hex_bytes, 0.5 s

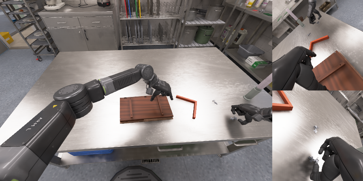R 577 583 315, 0 100 0, -8 0 100, 17, tips 17 24 106, 17 70 108, 6 43 74, -10 41 66, -21 39 59. L 150 512 394, 6 100 -1, -100 6 -2, 72, tips 15 12 123, 15 -105 124, 6 -44 74, -10 -40 66, -21 -39 59. Base. Camera 603, 0 74 67, 100 0 0

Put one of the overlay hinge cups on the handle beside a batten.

7E181C89080380381BD2E800800800800800800800800800800800800800800800800800800800800800403800800800800800800800800800800800800800800800800800800
